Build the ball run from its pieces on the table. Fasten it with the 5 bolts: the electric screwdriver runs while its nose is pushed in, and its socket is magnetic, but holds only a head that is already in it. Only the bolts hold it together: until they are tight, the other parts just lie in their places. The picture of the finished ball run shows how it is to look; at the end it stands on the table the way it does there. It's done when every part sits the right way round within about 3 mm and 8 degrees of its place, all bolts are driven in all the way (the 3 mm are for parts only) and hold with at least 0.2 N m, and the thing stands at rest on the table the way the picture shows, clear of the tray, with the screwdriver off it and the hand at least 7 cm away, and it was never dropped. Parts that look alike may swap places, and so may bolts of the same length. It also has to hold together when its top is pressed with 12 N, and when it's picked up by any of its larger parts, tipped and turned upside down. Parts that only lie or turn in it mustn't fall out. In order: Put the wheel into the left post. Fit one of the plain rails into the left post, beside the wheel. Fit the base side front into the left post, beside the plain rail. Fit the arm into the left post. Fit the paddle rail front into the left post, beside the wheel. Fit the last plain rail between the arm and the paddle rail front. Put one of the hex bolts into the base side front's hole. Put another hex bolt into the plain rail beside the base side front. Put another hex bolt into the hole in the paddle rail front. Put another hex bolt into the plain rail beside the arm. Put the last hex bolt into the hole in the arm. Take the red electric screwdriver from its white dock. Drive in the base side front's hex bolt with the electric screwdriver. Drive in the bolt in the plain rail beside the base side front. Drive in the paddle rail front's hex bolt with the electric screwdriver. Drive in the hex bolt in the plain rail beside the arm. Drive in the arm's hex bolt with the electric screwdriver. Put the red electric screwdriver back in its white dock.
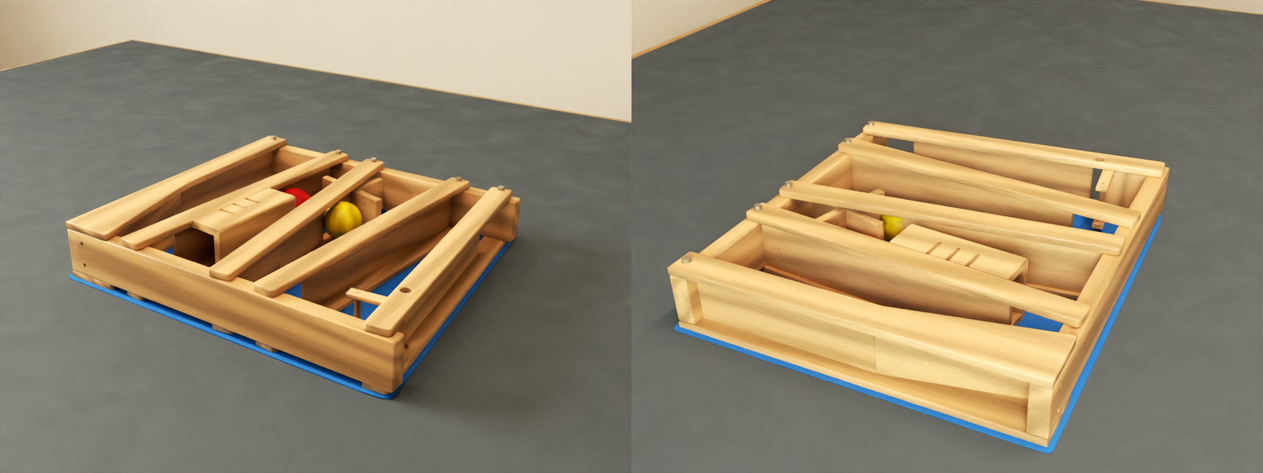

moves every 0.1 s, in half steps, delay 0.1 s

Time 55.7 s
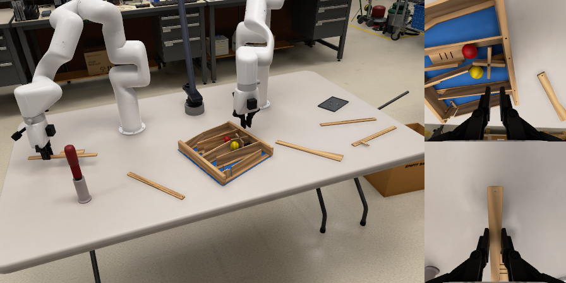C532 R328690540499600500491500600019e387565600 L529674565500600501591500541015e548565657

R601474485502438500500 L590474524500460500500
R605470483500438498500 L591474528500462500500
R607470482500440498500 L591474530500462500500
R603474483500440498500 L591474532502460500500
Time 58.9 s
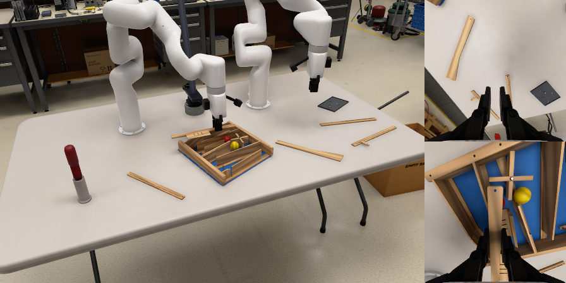C532 R500680571500600500535500406019e414567605 L600651595500600500501500600015e552567688

R536534520500476500500
R520534510500488498500
R507528505500496498500
R500518500
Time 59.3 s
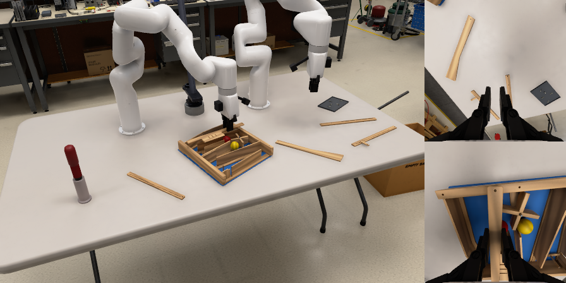C532 R509686577500600500552500415019e423570603 L600651595500600500501500600015e552567688

R500508500
hold
hold
hold
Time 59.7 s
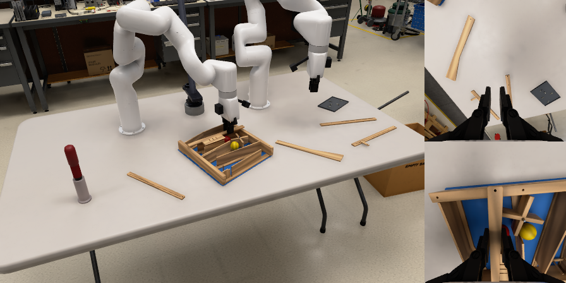C532 R510688577501600500553499415019e424570602 L600651595500600500501500600015e552567688

L500500500500498500500
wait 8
R500500498500500502500
R499502496
R499504496500500502500
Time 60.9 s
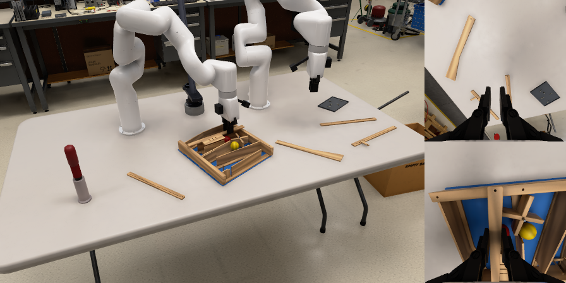C532 R509688577501600500553500415019e424570602 L600651595500600500500500600015e552567688

R500504498498500502500
R500502500
R500504500
hold
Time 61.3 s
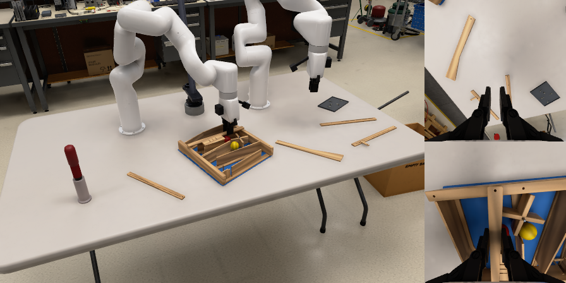C532 R509689576499600499553500415019e425571602 L600651595500600500500500600015e552567688

hold
hold
R500502500
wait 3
R498502500
hold
R496504503
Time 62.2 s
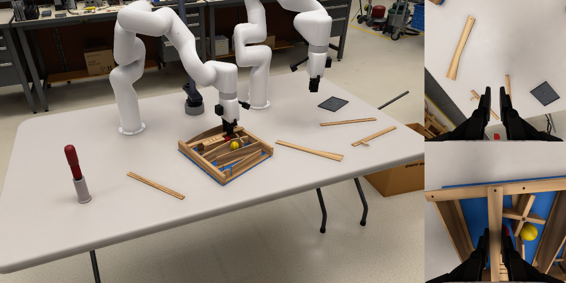C532 R509690576499600499552500415019e425571602 L600651595500600500500500600015e552567688

R496506503
hold
R495506505
hold
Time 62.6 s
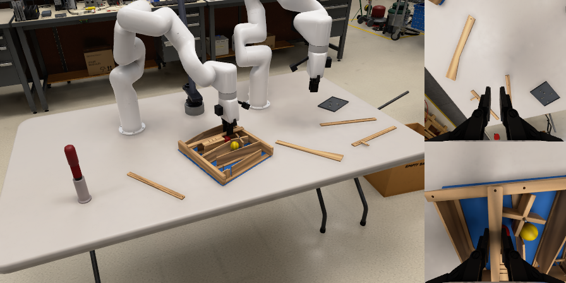C532 R509690576500600499552499415019e425571602 L600651595500600500500500600015e552567688

R495508505
R495508505
hold
R493508507
hold
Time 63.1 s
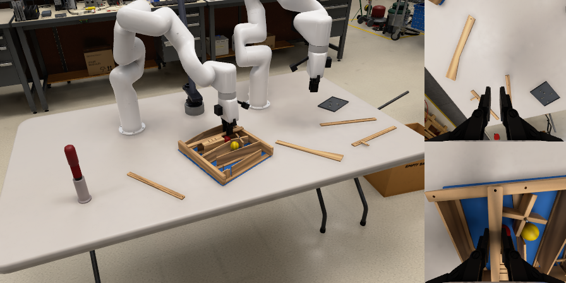C532 R509690577500600499552499415019e424571602 L600651595500600500500500600015e552567688

hold
R496506503
R498504500
R500506498
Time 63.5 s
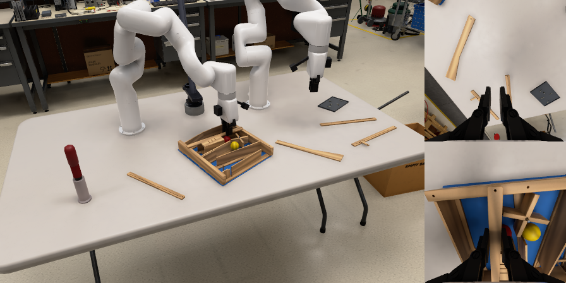C532 R508690577500600499552499415019e424571602 L600651595500600500500500600015e552567688

R499506496
R501508494502500500500
R499506492502500498500
R497506494
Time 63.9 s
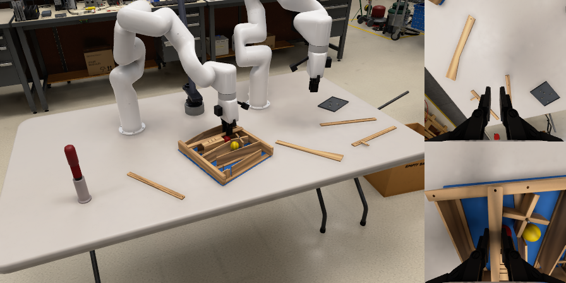C532 R508690577500600501552501415019e425571602 L600651595500600500500500600015e552567688

R495506495
R493504497500500498500
R491504498
R495506497502500498500
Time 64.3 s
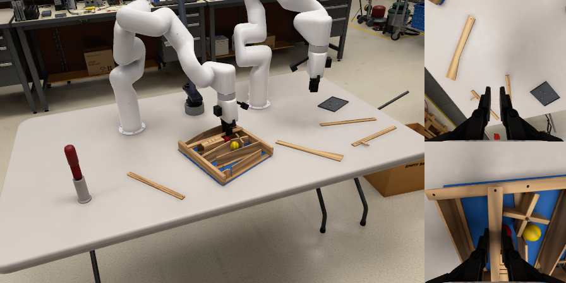C532 R508690577501600500553500415019e424570602 L600651595500600500500500600015e552567688

R497506494
R497508496
R500508498500500500500
R498506500
R498506502
R499506504
